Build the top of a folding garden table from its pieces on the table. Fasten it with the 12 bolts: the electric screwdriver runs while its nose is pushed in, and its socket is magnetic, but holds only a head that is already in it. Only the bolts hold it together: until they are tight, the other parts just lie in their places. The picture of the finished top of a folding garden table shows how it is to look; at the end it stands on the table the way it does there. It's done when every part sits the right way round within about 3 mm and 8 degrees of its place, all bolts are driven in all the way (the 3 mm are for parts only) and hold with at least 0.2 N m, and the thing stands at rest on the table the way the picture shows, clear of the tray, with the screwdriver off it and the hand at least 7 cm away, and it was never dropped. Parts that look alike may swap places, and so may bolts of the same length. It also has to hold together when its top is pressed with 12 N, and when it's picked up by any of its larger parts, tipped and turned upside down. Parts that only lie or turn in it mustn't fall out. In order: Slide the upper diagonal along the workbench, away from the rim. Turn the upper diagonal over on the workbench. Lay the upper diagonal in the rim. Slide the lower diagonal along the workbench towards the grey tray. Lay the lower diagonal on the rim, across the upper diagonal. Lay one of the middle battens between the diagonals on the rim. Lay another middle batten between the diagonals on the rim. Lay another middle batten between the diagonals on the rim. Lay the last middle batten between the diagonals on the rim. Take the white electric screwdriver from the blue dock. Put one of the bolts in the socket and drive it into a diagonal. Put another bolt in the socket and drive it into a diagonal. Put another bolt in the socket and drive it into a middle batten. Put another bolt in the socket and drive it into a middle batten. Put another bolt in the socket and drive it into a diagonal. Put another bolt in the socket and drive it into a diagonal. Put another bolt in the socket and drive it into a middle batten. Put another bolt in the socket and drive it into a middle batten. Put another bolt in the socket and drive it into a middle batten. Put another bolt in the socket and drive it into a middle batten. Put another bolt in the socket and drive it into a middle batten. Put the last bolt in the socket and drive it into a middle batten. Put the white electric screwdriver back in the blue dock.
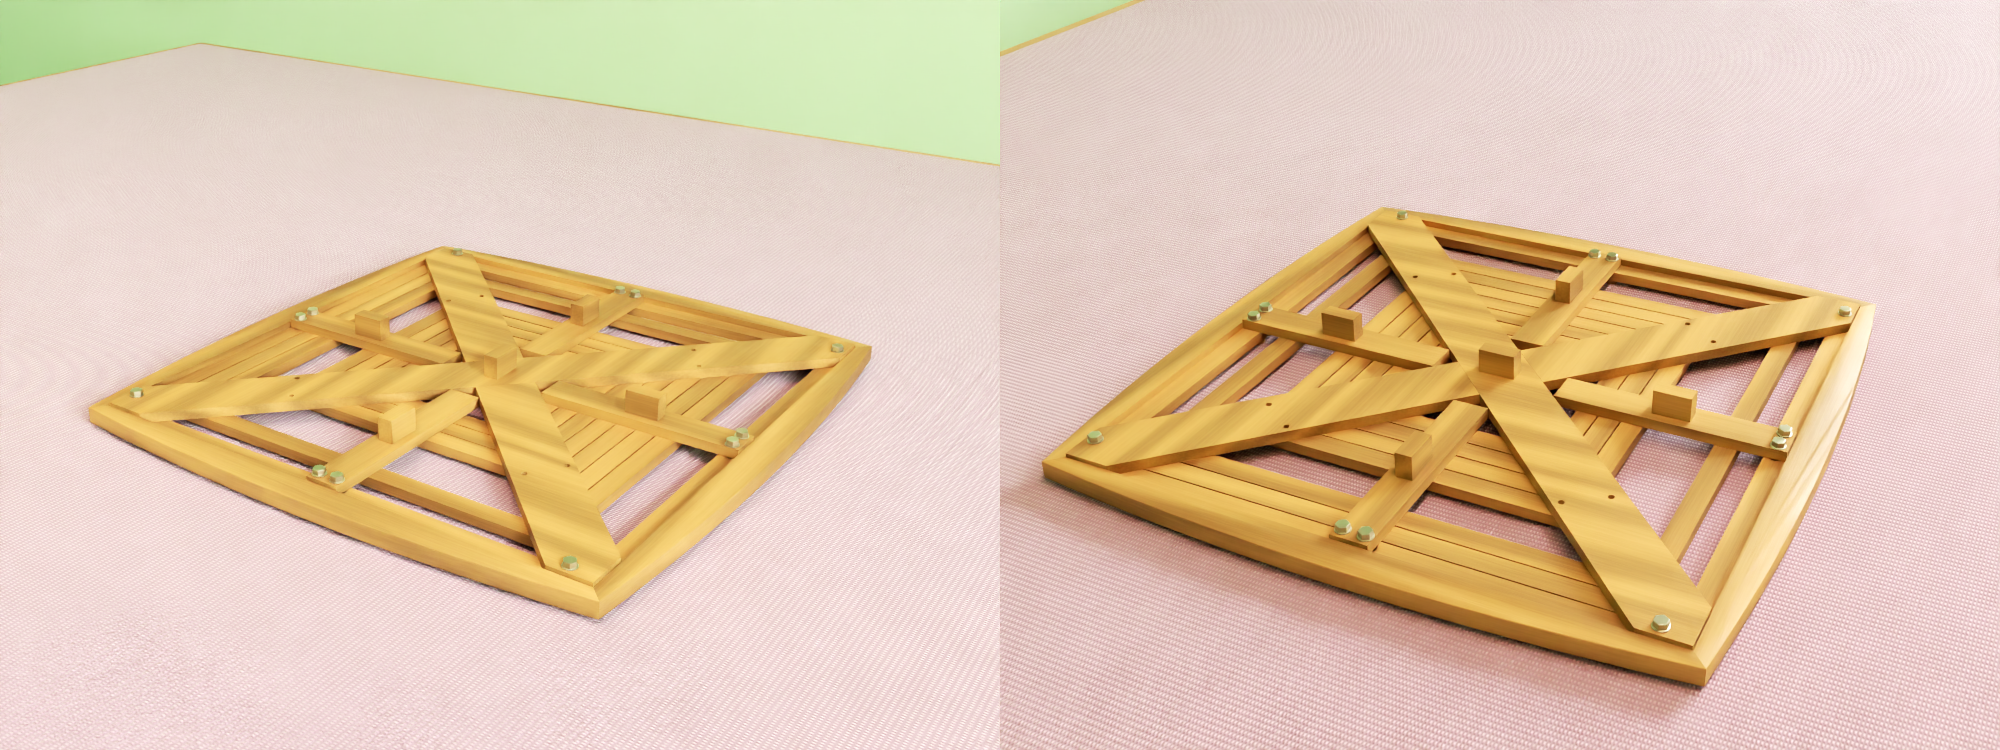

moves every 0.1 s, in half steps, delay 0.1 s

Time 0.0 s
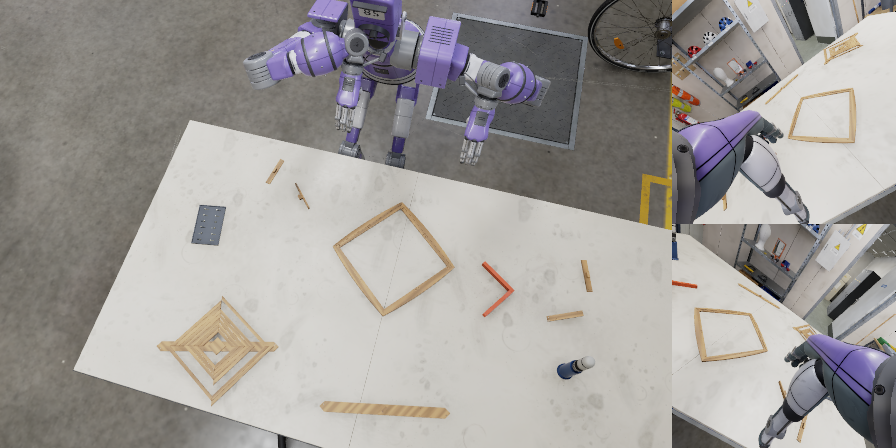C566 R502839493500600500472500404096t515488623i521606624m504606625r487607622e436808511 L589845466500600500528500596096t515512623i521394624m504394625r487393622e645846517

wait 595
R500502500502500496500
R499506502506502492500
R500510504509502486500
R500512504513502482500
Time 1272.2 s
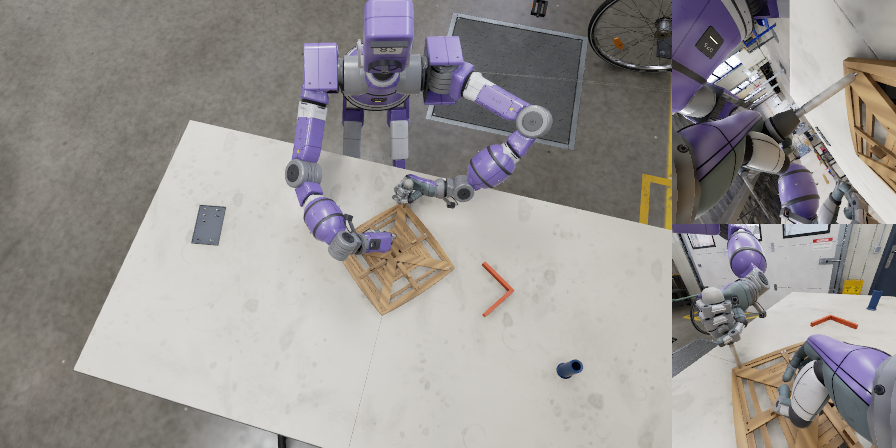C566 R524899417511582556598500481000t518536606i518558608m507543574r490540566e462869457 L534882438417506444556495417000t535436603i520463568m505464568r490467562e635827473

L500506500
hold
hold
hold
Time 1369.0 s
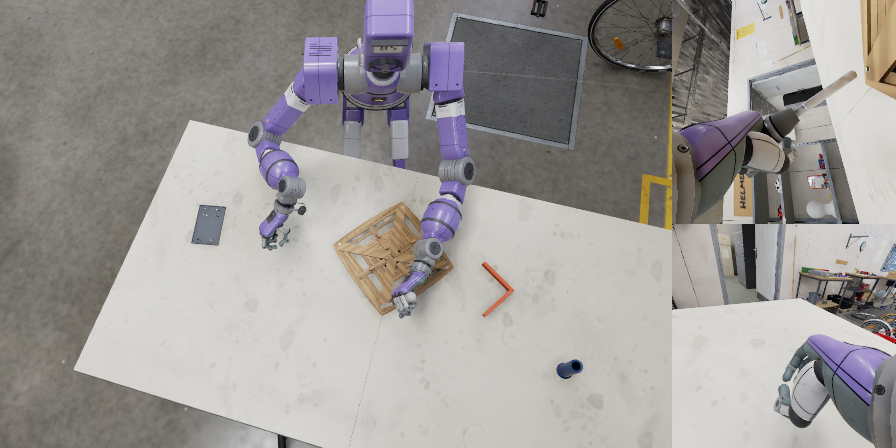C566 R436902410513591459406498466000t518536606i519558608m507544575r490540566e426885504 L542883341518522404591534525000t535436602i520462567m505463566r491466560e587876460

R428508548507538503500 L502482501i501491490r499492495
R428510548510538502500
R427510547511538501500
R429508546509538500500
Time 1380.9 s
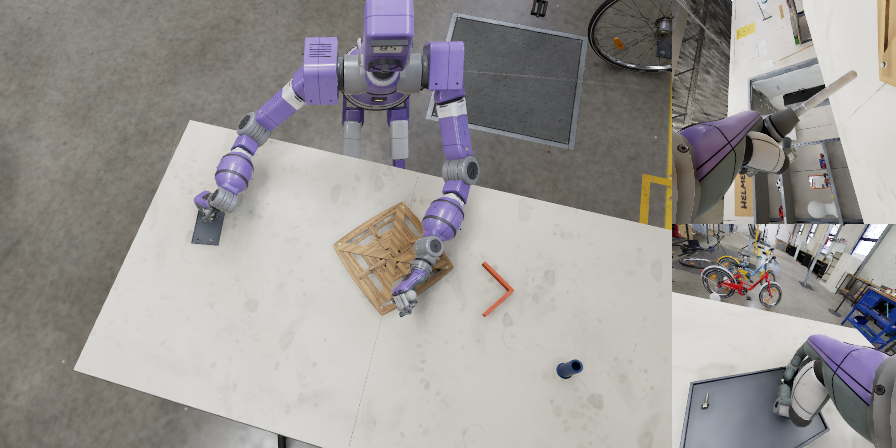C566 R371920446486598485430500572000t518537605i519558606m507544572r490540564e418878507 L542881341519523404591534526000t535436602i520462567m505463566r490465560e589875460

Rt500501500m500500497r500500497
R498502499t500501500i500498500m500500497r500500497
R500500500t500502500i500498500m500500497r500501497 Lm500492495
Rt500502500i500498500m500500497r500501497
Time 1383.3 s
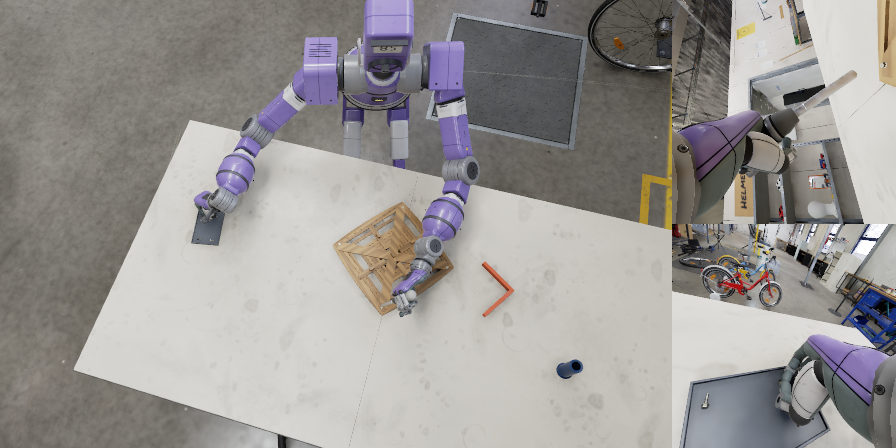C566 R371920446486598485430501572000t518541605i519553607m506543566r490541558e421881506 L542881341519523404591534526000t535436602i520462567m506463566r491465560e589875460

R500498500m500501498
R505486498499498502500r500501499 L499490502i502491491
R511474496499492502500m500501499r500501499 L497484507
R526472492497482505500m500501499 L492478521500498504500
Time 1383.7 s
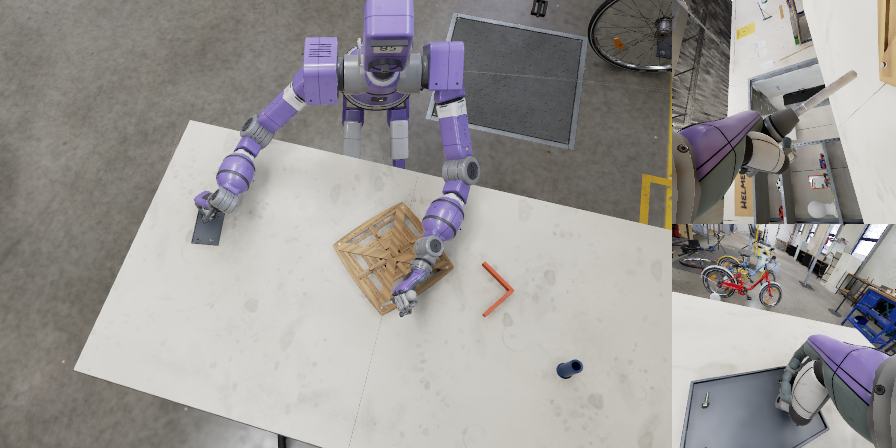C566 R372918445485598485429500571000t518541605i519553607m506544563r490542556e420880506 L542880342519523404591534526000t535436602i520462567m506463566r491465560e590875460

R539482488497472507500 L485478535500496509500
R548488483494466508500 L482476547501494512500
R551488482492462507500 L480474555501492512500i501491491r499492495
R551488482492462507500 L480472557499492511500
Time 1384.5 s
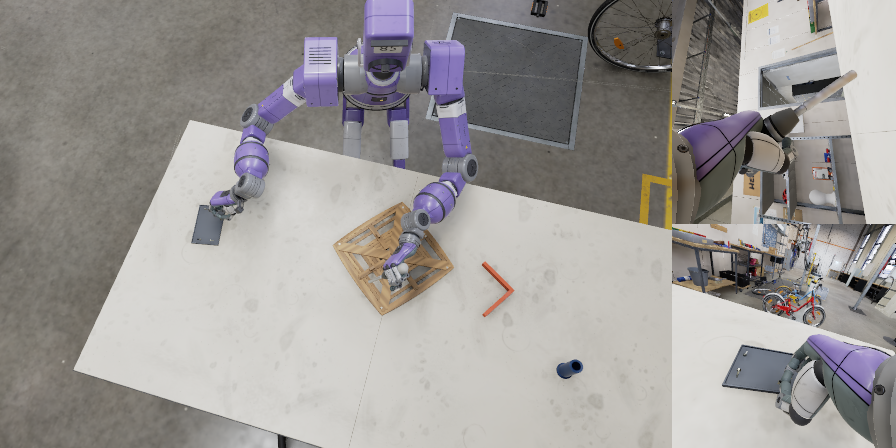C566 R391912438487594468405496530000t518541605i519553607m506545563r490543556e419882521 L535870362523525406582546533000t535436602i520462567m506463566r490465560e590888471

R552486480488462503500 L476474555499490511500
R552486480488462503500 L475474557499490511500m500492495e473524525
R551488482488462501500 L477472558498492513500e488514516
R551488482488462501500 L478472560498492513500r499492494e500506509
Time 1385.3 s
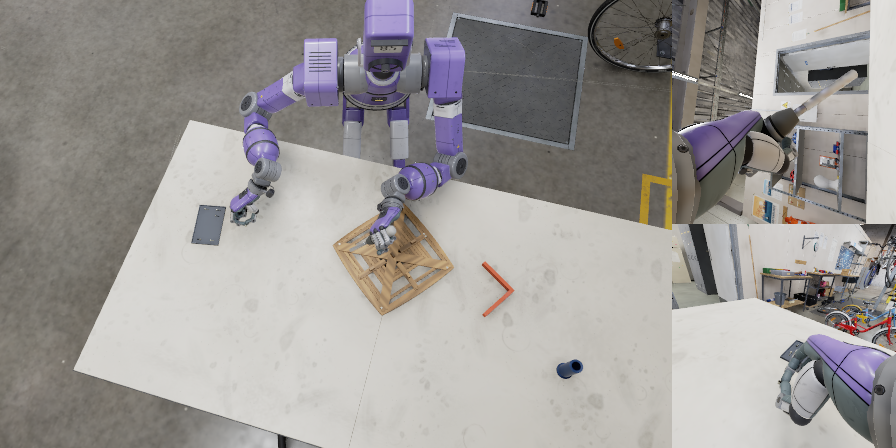C566 R413906429506587452403494477000t518541605i519553607m506545563r490543556e417879531 L526859386529527408569560540000t535436602i520462567m506463566r490465560e585893476

R549488481488462497500 L481476544498494510500
R550488479489462495500i500497499 L485482535498494508500
R548486479490462493500 L490486526500496504500
R549486477490462493500e484476501 L493492514
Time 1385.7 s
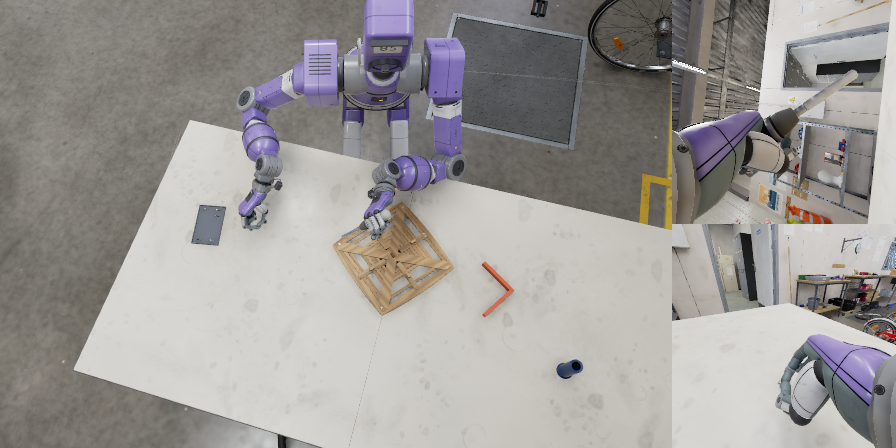C566 R424904424522583449412494452000t518541605i519553608m506545563r490543556e416876534 L523855395532527409564565541000t535436602i520462567m505463566r490465560e582894477

R548488479490462493500t501504498 Lr500492493
R549490477491462491500 L500500500i502492491m500492495
R551488478492462489500
R550486475492462489500
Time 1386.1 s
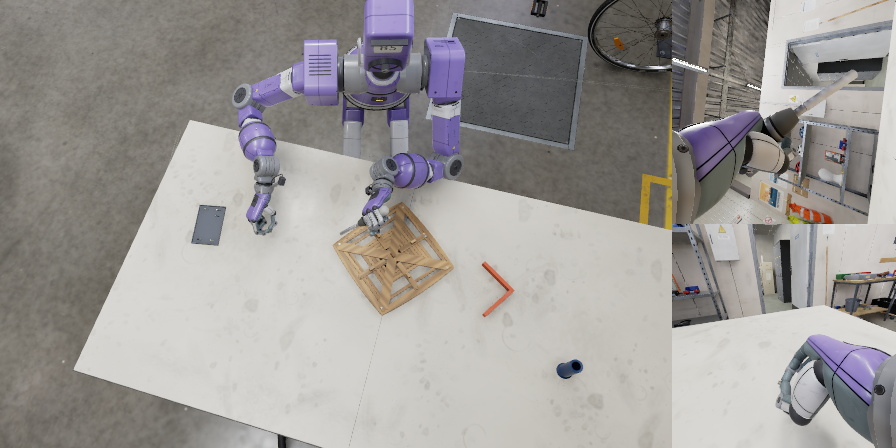C566 R435901419540578452429494430000t518541605i519553608m506545563r490543556e412871532 L522854396532527409564565542000t535436602i520462567m505463566r491465560e581894477

R550486475494462490500
R550486475496462489500 Lm500491495
R551486476496462489500
R550488475496462489500
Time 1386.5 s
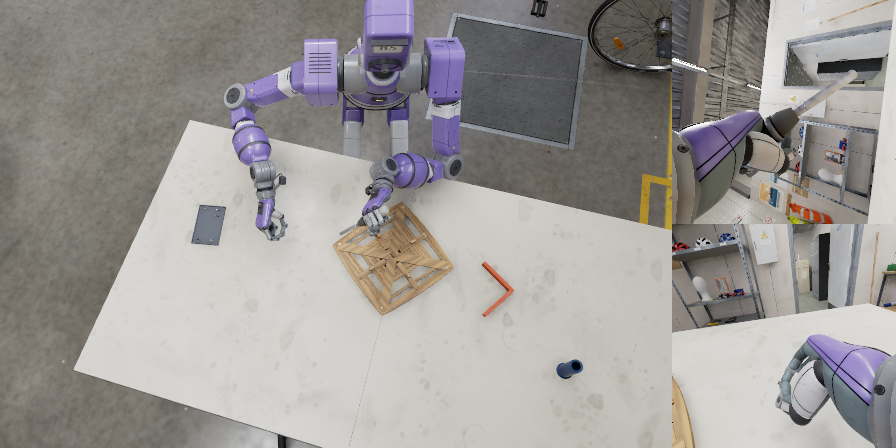C566 R446898415558573463450496414000t518541606i519553608m506545563r490543556e406862524 L522854396532527409564565542000t535436602i521462567m505463566r491465560e581894477

R548488474497462488500
R548488474497464488500 Li500491491r499492494
R548488474499464488500
R550488475501462489500
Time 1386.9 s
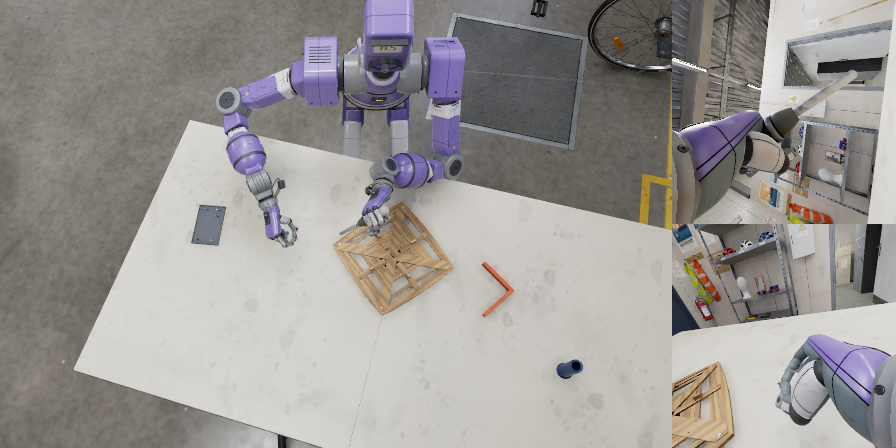C566 R457895410571567478474497404000t518541605i519553608m506545563r490543556e406859513 L522854396532527409564565542000t535436602i520462567m505463566r490465560e581894477

R551486476501462489500
R552486474502460487500
R548488474502462490500
R542488478502468492500
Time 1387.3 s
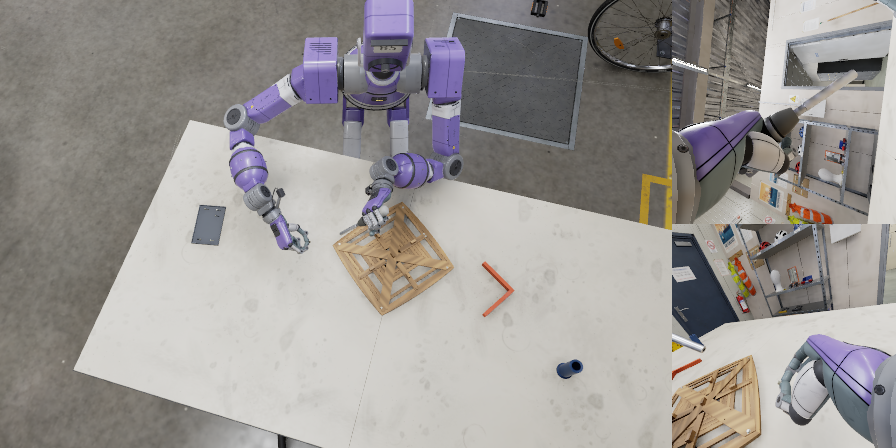C566 R468892406580561500501499400000t518541606i519553608m506545563r490543556e414869501 L522854396532527409564565542000t535436602i520462567m505463566r490465560e581894477

R535492483501476494500
R520496492502486496500
R506498496501496498500
Lm501491496
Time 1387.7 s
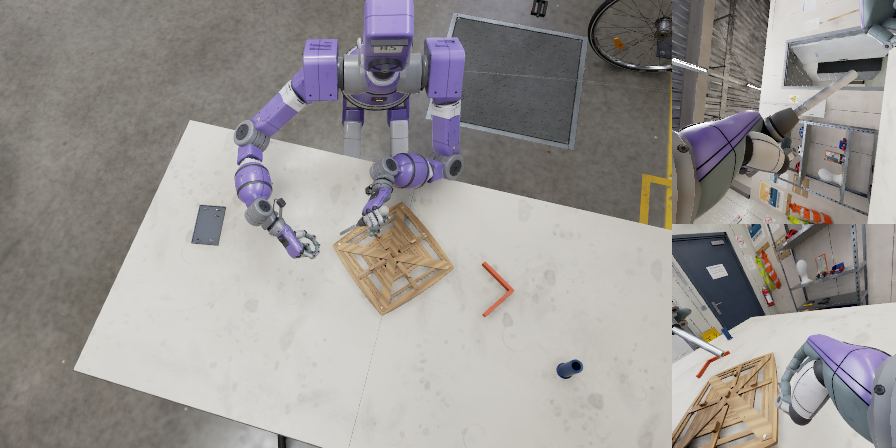C566 R474891403581557513516500401000t518541606i519553608m506545563r490543556e418871494 L522854396532527409564565542000t535436602i520462567m505463566r490465560e581894477

Li501491491
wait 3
Lm499491495
hold
Lr500492495
hold
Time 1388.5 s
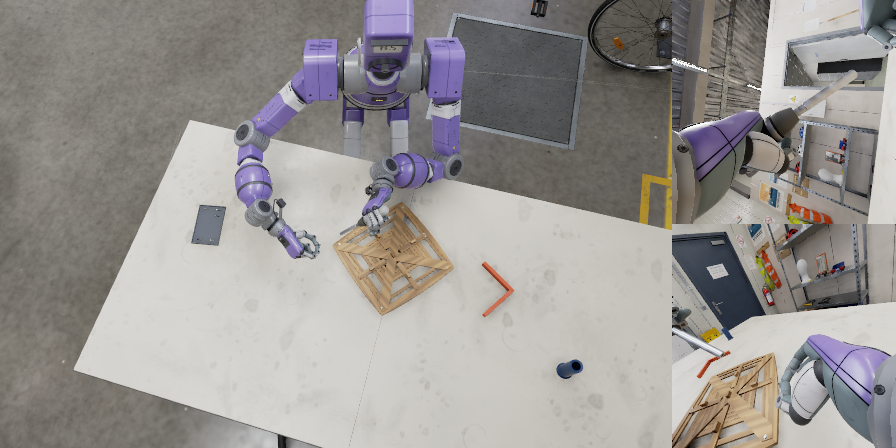C566 R474891403581557512515500401000t518541606i519553608m506545563r490543556e418871494 L522854396532527409564565541000t535436602i520462567m505463566r490465560e581894477

hold
hold
hold
Lr499492494
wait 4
Li502491491
hold
hold
L492502498496504500500m500492495
L481508498489512499500
L473514496482518496500
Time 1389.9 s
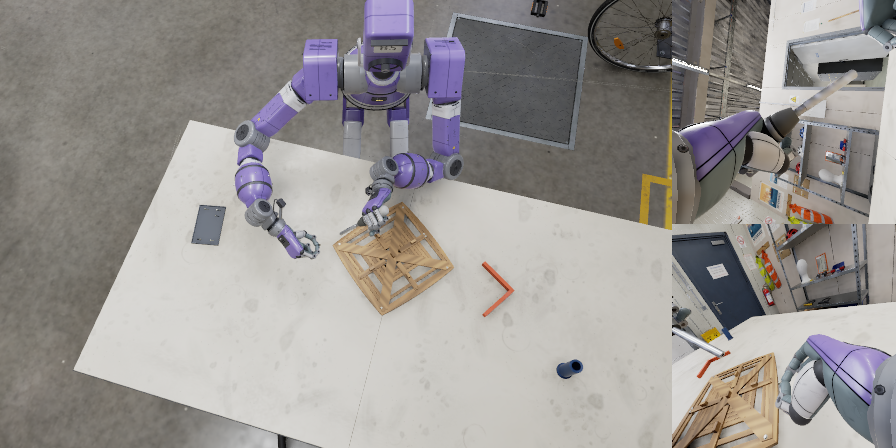C566 R474891403581557512515500401000t518541606i519553608m506545563r490543556e418871494 L521854396530524408565566539000t535436602i521462567m505463566r490465560e582894478

Rt500504498 L468516493478522496500i501491491
L464516492475526497500e523502507
L463518494475526497500
Ri501496498 L463520494479522499500i500491491
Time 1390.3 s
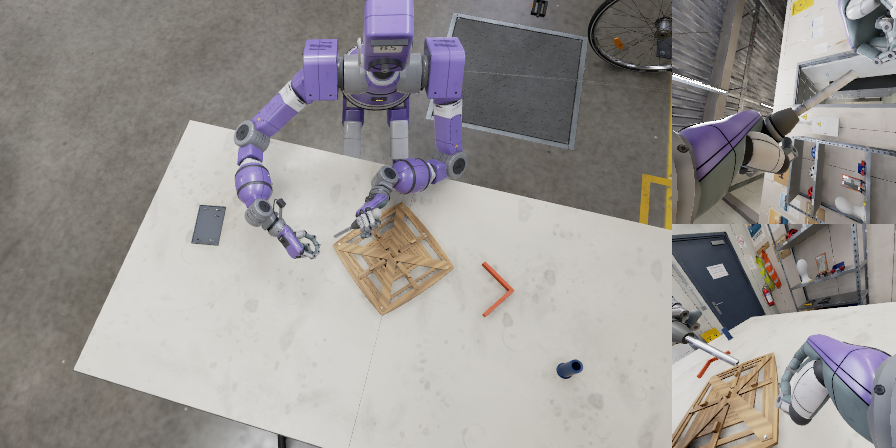C566 R474891403581557512515500401000t517541606i519553608m506545563r490543556e418871494 L513857394515507401571569516000t535436602i521462567m506463566r490465560e586895480

L463526494485516499500
L463526494492510498500r499492493
L469526496
L481516498
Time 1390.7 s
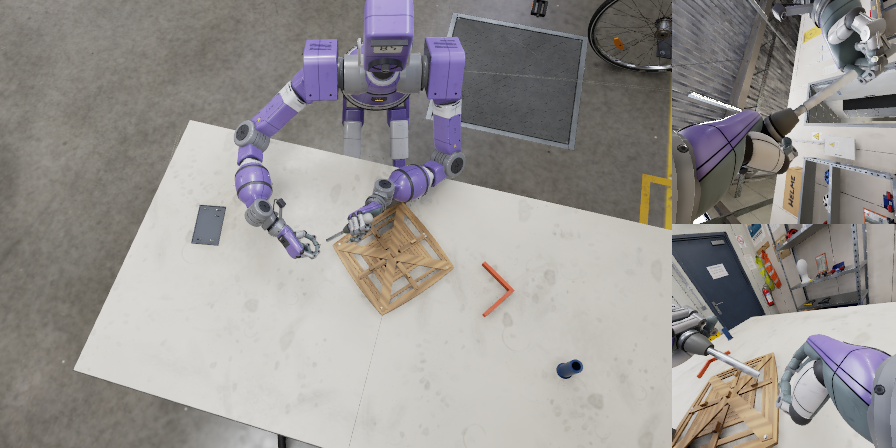C566 R474891403581557512515500401000t517541606i519553608m506545563r490543556e418871494 L505862393505497400573568502000t535436602i520462567m505463566r490465560e582896481

hold
hold
L500498500
Lr500492494
hold
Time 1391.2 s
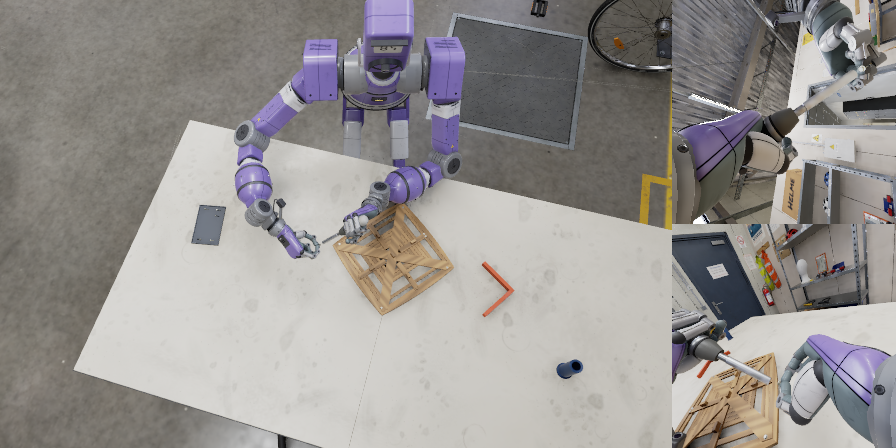C566 R474891403581557512515500401000t517541606i519553608m506545563r490543556e418871494 L503863393505497400573568502000t535436602i520462567m505463566r491465560e581897481

hold
hold
Rt501504498
hold
Li501492491
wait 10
Lr499493494
hold
hold
hold
hold
hold
hold
R504498502
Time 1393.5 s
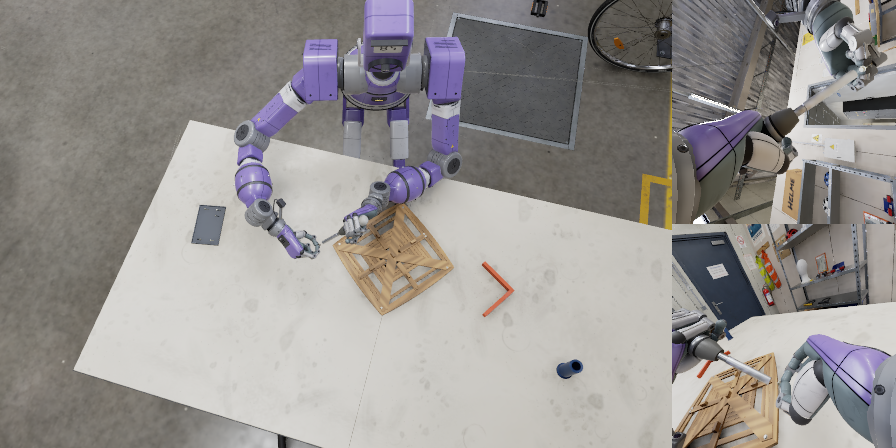C566 R474891403581557512515500401000t518541606i519553608m506545563r490543556e418871494 L504863393505497400573568502000t535436602i520462567m505463566r490465560e581897481

R507494503i500497498m500500501
R508494506r500500501
R506492505i500497499
R507494503m500500501
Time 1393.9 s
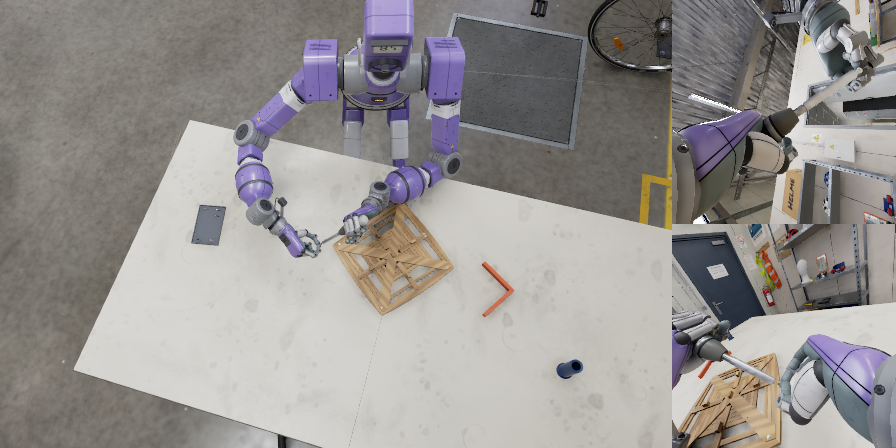C566 R475890404581557512515500401000t518541606i519553608m506545563r490543556e418871494 L504863393505497400573568502000t535436602i520462567m505463566r490465560e581897481

hold
R503498499t501503498r500499501
R502498496m500499501
R503500499t501503499
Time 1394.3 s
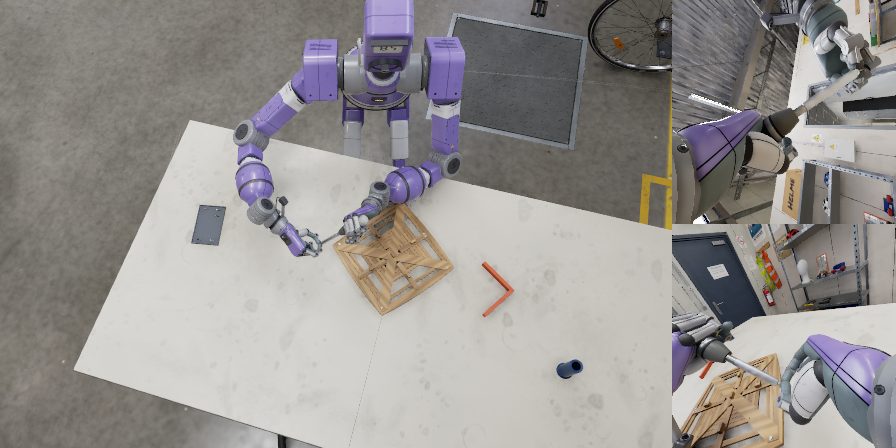C566 R476889404581557512515500401000t518541605i519553609m506545564r490542557e418871494 L504863393505497400573568502000t535436602i520462567m505463566r490465560e581897481

R504500502
hold
R500498504
R498498504
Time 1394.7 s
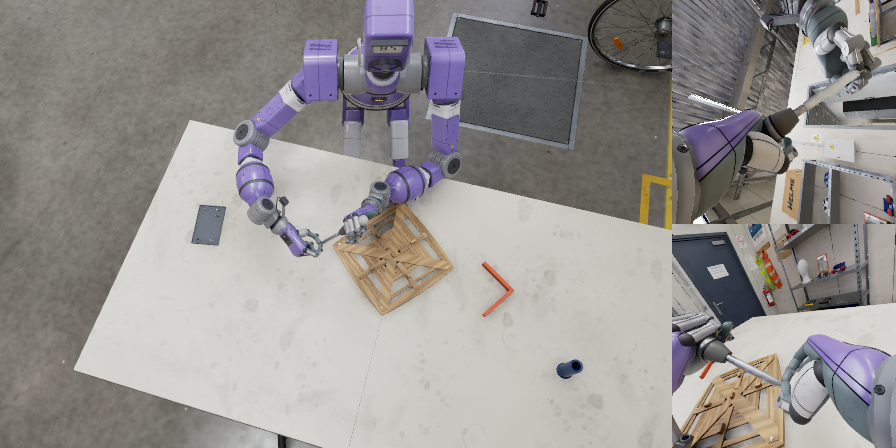C566 R476889404581557512515500401000t518541606i519553609m506544565r490542557e418871494 L504863393505497400573568502000t535436602i520462567m505463566r490465560e581897481

hold
R498498499
L500500500
R499498497
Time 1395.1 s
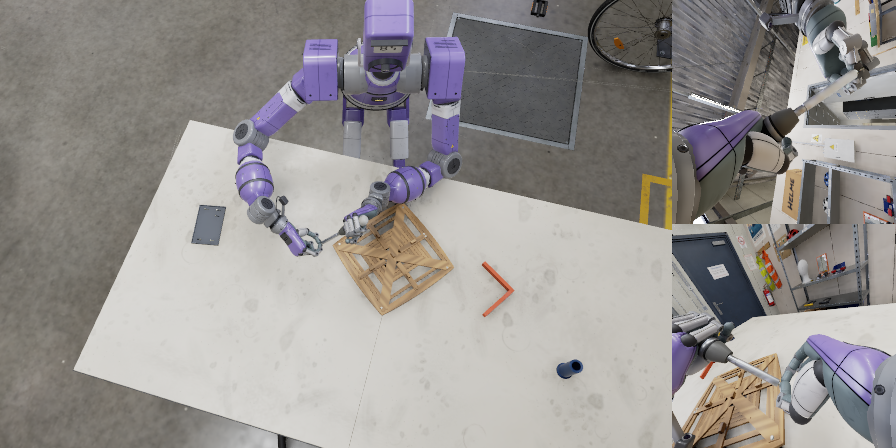C566 R476889404581557512515500401000t518541606i519553609m506544565r490542557e417871494 L503863393505497400573568502000t535436602i520462567m505463566r490465560e581897481

R501500498i501496497
hold
hold
R502500501
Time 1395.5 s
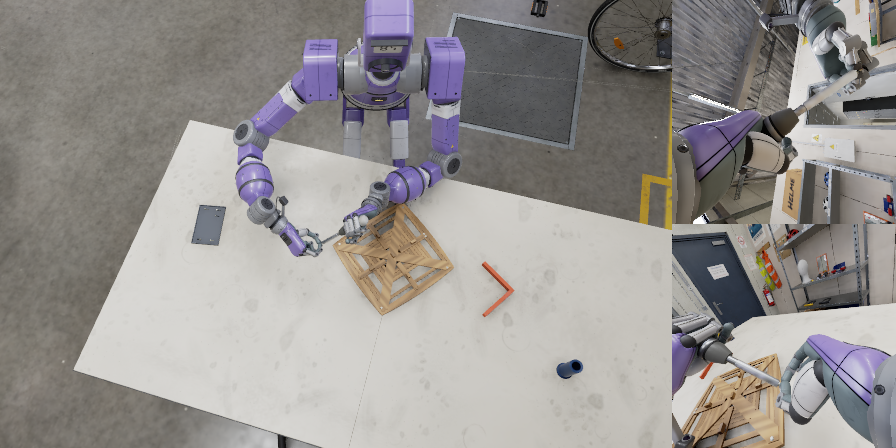C566 R476889404581557512515500401000t518541606i519553608m506544565r490542557e418871494 L504863393505497400573568502000t535436602i520462567m505463566r490465560e581897481

hold
R498502499
R494506499 Lr500492494
R492508498
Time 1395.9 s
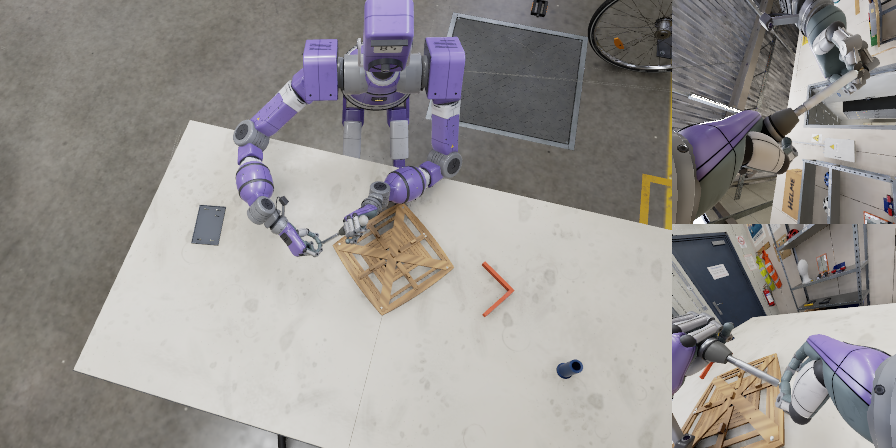C566 R476889404581557512515500401000t518541606i519553608m506544565r490542557e418871494 L504863393505497400573568502000t535436602i520462567m505463566r490465560e581897481

R492508498
R494508499
R494506499t500503498
hold
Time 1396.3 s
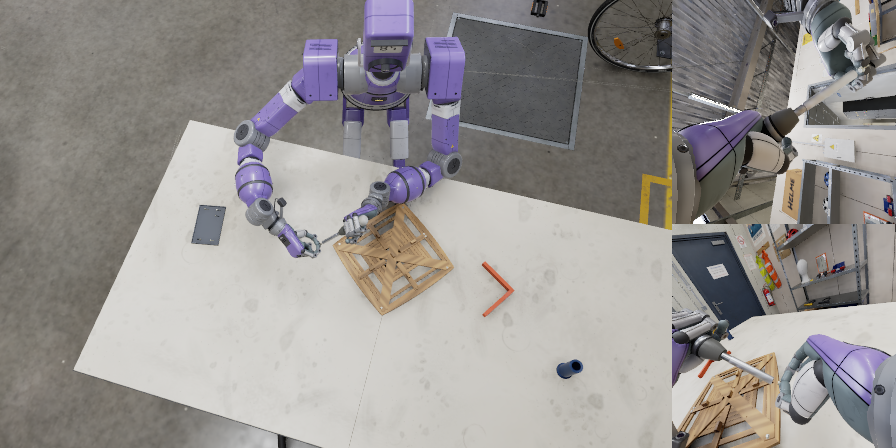C566 R474891404581557512515500401000t518541606i519553608m506544565r490542557e418871494 L503863393505497400573568502000t535436602i520462567m505463566r491465560e581897481

R500502500
hold
Lr499492494
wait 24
Le519484478
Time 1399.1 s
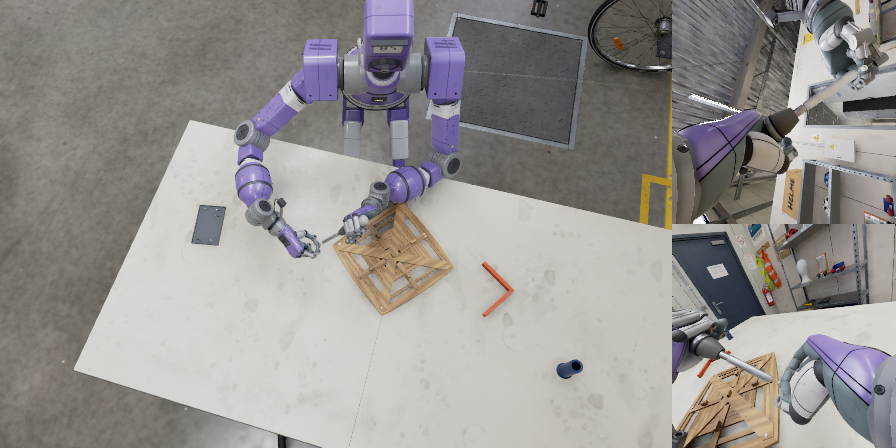C566 R474891404581557512515500401000t518541606i519553608m506544565r490542557e418872494 L503863393505497400573568502000t535436602i520462567m505463566r490465560e581897481

Le535466455
Le540452444
Le536448444
Le530444446
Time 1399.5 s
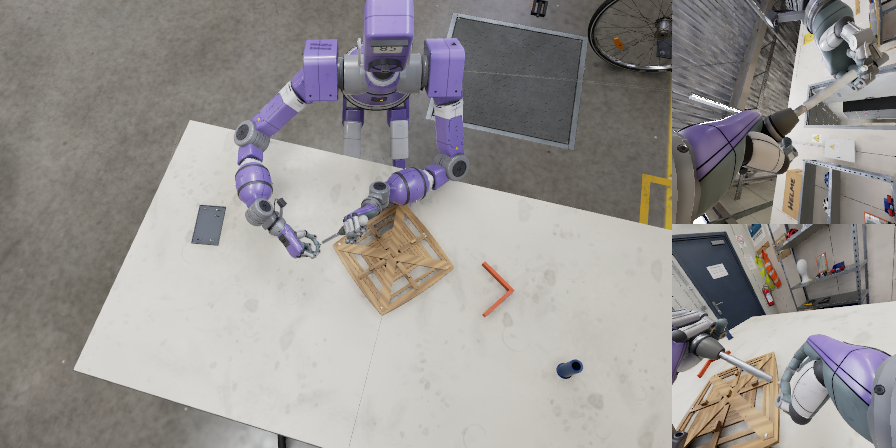C566 R474891404581557512515500401000t518541606i519553608m506544565r490542557e418872494 L503863393505497400573569502000t535436602i520462567m505463566r490465560e588888471

Le524442449
Le519438451
Li501491492e512438452
Le506450463
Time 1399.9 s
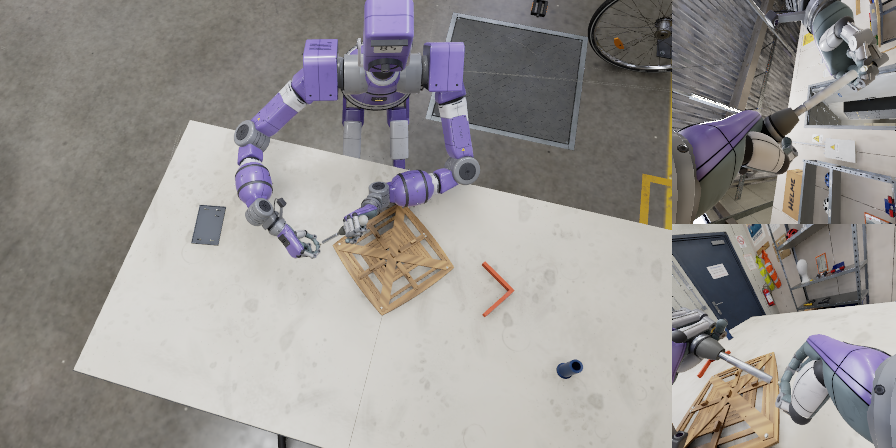C566 R474891404581557512515500401000t518541606i519553608m506544565r490542557e418872494 L503863393505497400573569501000t535436602i520462567m505463566r490465560e592875461

Ri500497498
hold
hold
hold
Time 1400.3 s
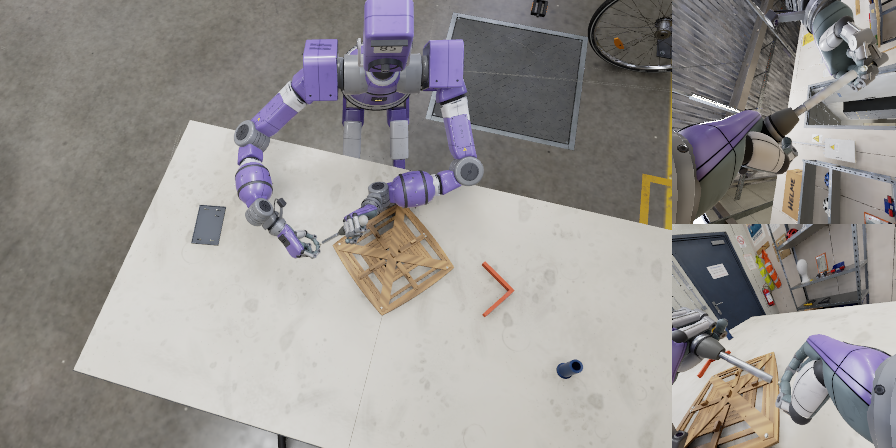C566 R474891404581557512515500401000t518541606i519553608m506544565r490542557e418872494 L503863393505497400573568502000t535436602i520462567m505463566r490465560e593872459

Li501492491
hold
L500498500500502500500
L496498498494506499500
L495496497489510499500
L495496497487512498500r499493493
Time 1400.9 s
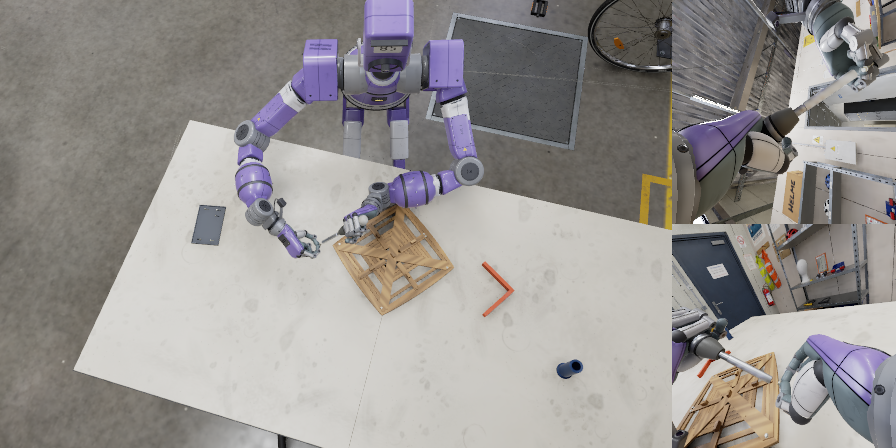C566 R474891404581557512515500401000t518541606i519553608m506544565r490542557e418872494 L503863393502494400573568497000t535436602i520462567m505463566r490465560e593872459

R500498500 L495494497489512499500
hold
L500498500498502499500m499491495
hold
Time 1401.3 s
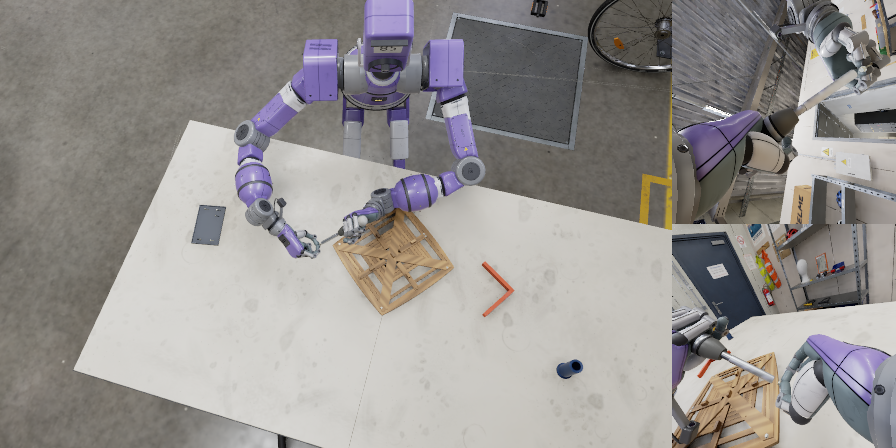C566 R474891404581557512515500401000t518541606i519553608m506544565r490542557e418872494 L501862392496487401573567488000t535436602i520462567m505463566r490465560e594871458

L500500500
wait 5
Lm500492495
hold
Lr500492494
hold
Lm501491495
hold
hold
hold
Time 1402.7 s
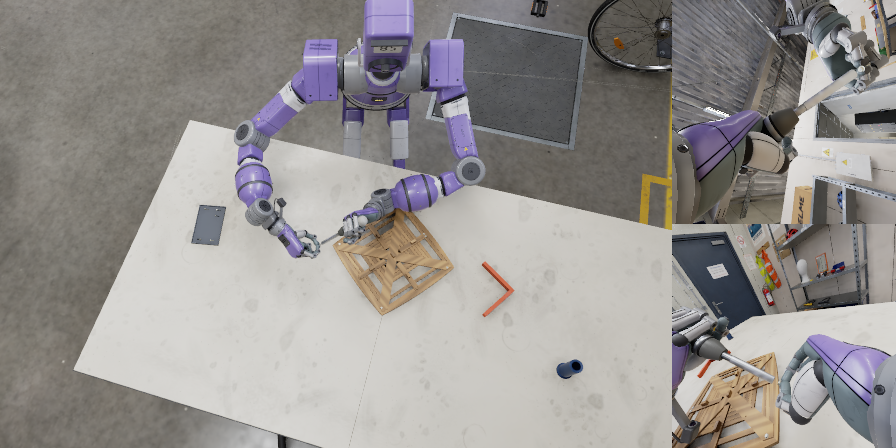C566 R474891404581557512515500401000t518541606i519553608m506544565r490542557e418872494 L502862392496487401573567488000t535436602i520462567m505463566r490465560e594871458

hold
Li500492491
Lm499492495
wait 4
Lr499493494
hold
hold
Li501492491
hold
R502496501
R504492502t500504498
R505490503
R506492501
R505496498
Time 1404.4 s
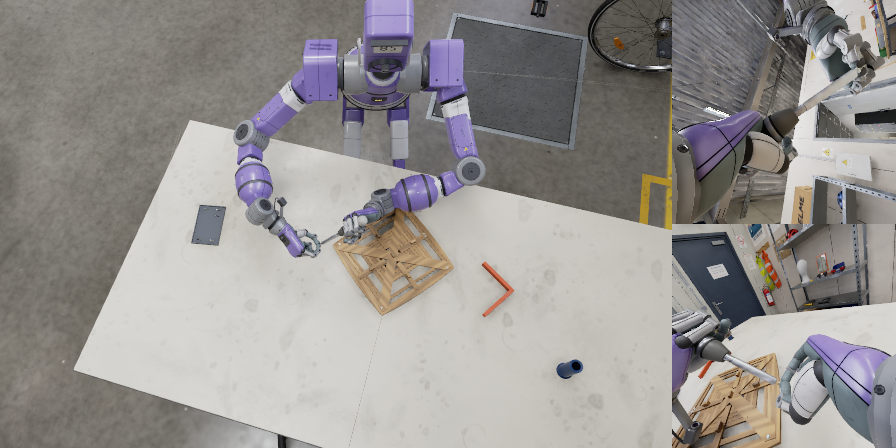C566 R475889404581557512515500401000t518541606i519553608m506544565r490542557e418871494 L502862392496487401573567488000t535436602i520462567m505463566r490465560e594871458

R504498497
hold
R502500501 Lm501492495
R503502504
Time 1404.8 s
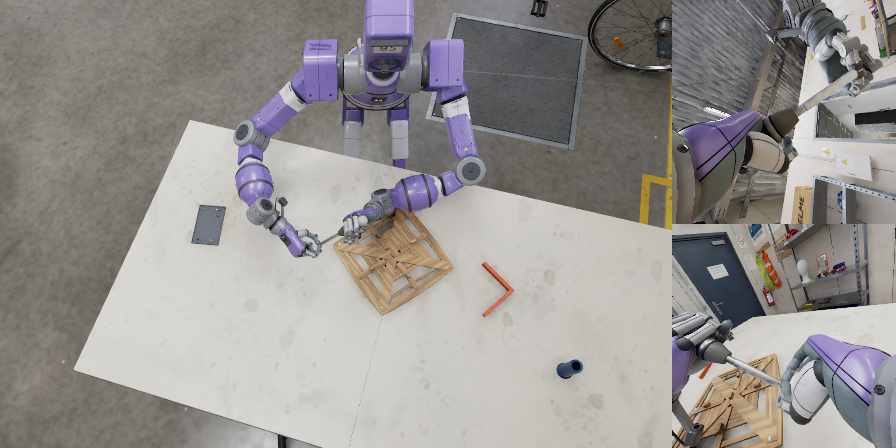C566 R475889404581557512515500401000t517541606i519553608m506544565r490542557e418871494 L502862392496487401573567488000t535436602i520462567m505463566r490465560e594871458

R502500505
hold
R499498502
hold
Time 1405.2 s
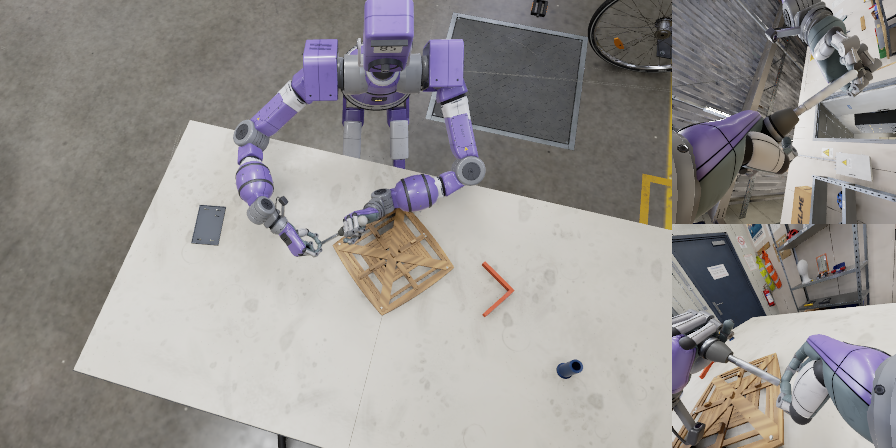C566 R476889404581557512515500401000t517541606i519553608m506544565r490542557e418871494 L501862392496487401573567488000t535436602i520462567m506463566r490465560e594871458

R498498499 Lm499492495
hold
R499498497
R501498498
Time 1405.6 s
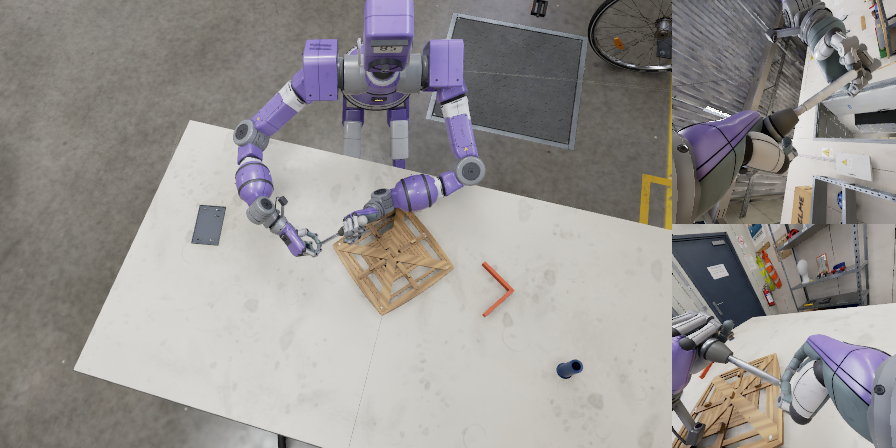C566 R475889404581557512515500401000t517541606i519554608m506544565r490542557e418871494 L501862392496487401573567488000t535436602i520462567m505463566r490465560e594871458

R502500501
hold
R501500503
R497500501
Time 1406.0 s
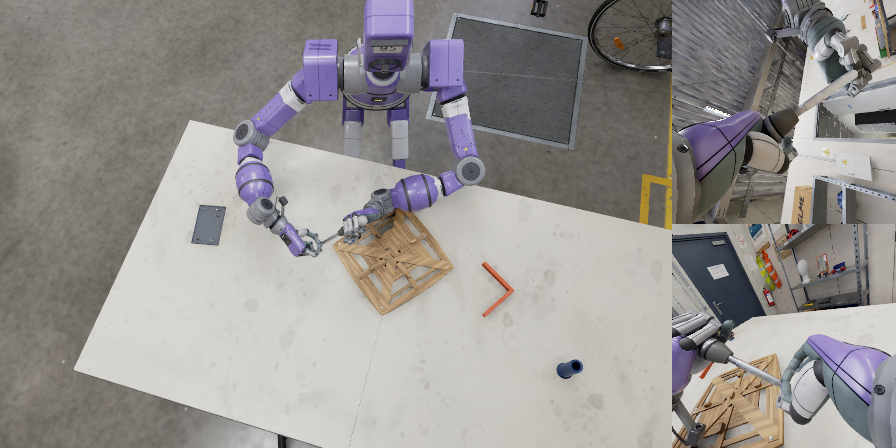C566 R476889404581557512515500401000t517541606i519554608m506544565r490542557e418871494 L502862392496487401573567488000t535436602i520462567m505463566r490465560e594871458

R494504499
R492508498
R492510498
R489508499
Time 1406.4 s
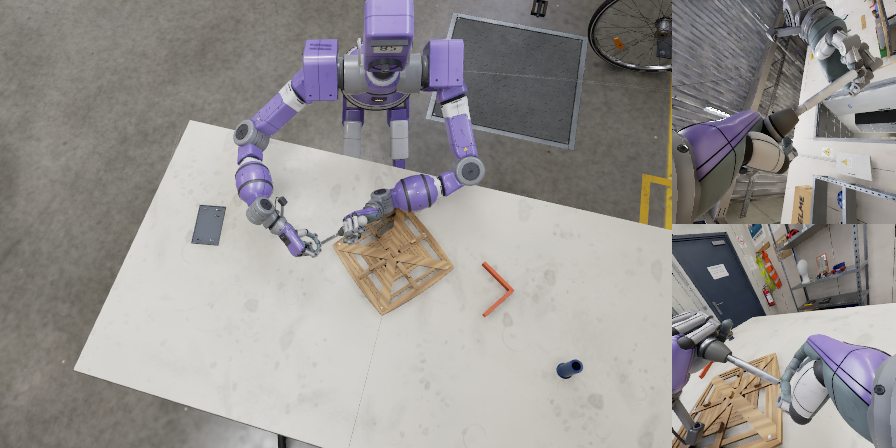C566 R475890404581557512515500401000t517541606i519554608m506544565r490542557e418871494 L501862392496487401573567488000t535436602i520462567m505463566r490465560e594871458

R491506500i501496498
R496504500
Rt501502499 Li501492491r500493493
hold
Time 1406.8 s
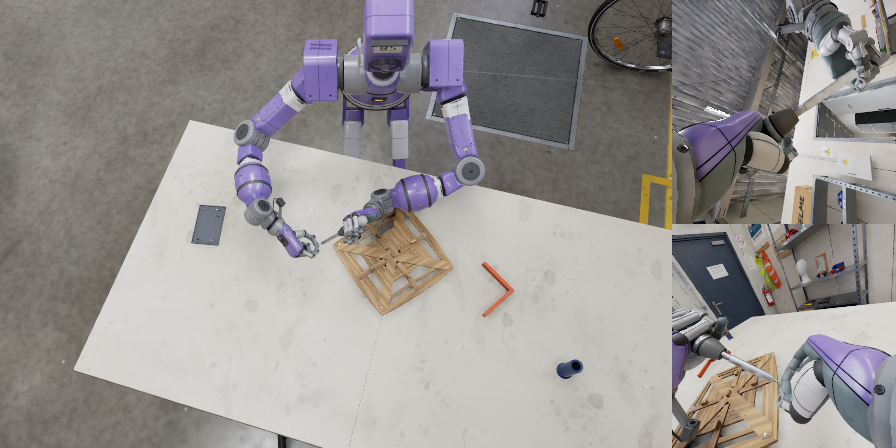C566 R473891404581557512515500401000t517543605i519553608m506544565r490542557e418872495 L502862392496487401573567488000t535436602i520462567m505463566r490465560e594871458

Ri500497498
R500500500
Lm501492495
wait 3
Lr499492494
Lm499492495
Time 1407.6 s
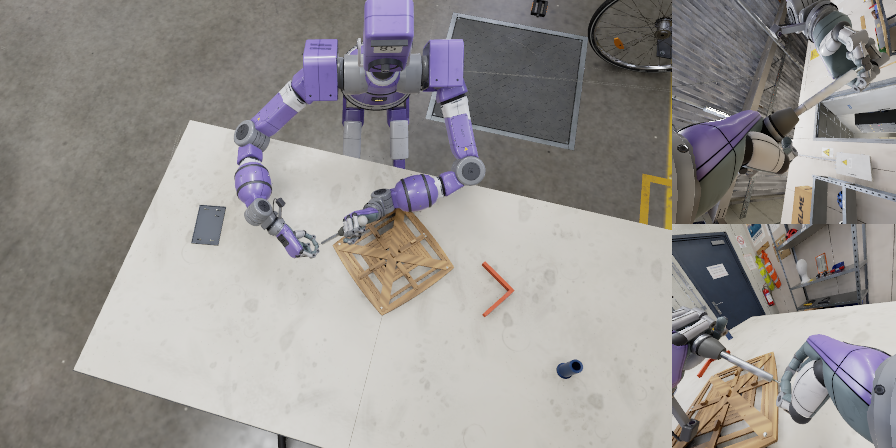C566 R473891404581557512515500401000t518542605i519552608m506544565r490542557e418872495 L502862392496487401573567488000t535436602i520462567m506463566r491465560e594871458

hold
hold
hold
hold
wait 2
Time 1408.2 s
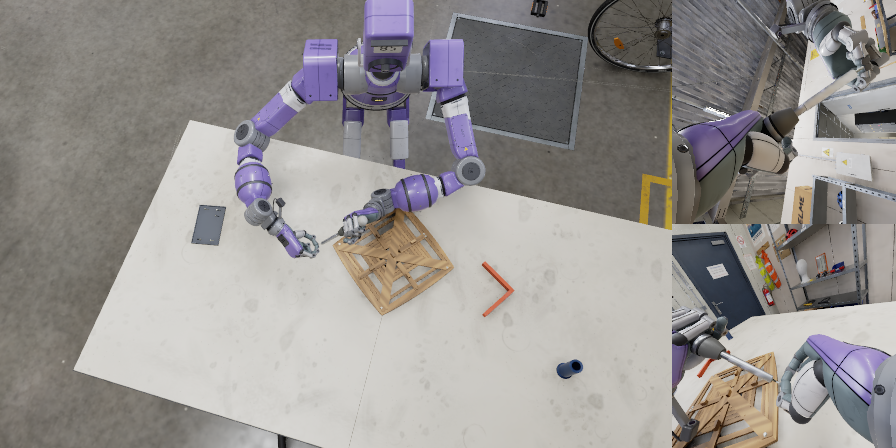C566 R473891404581557512515500401000t518542605i519552608m506544565r490542557e418872495 L502862392496487401573567488000t535436602i520462567m505463566r490465560e594871458

hold
hold
hold
hold
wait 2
